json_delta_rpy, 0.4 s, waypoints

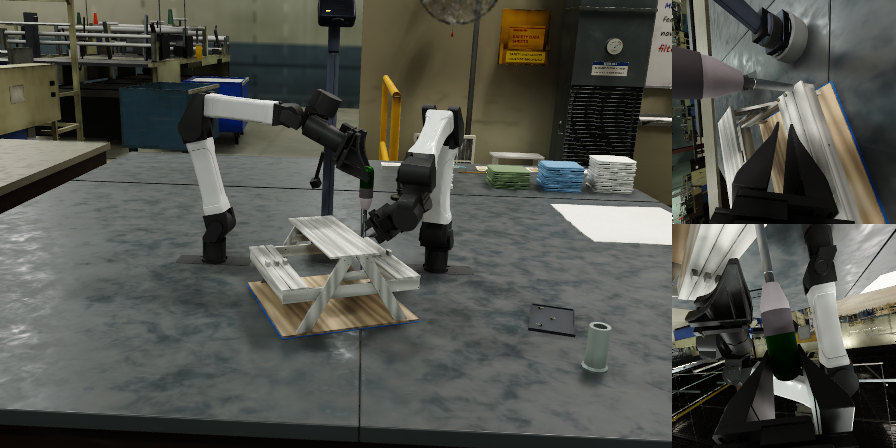R 131 103 261, 23 88 -42, -97 25 -1, 35. L 187 117 136, -37 -69 -62, 20 59 -78, 14. Camera 1751 82 589, -96 -3 -27, -4 100 3

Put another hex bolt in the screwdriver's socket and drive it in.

{"right": {"position": {"x": 0.2, "y": 1.8, "z": 0.0}, "rotation": {"roll": 0.2, "pitch": 0.0, "yaw": 0.0}, "grip": 0.34}, "left": {"position": {"x": 0.2, "y": 0.0, "z": 0.0}, "grip": 0.19}}
